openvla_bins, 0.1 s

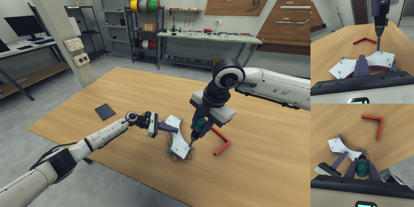R 180 112 437, 1 72 69, 50 59 -63, 36. L 117 153 590, 93 28 23, -3 69 -72, 0. Base. Head 0 44. Camera 579, 0 -72 -69

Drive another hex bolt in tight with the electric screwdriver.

128 128 128 128 128 128 0 128 128 128 128 128 128 0 128 128 128 128 128
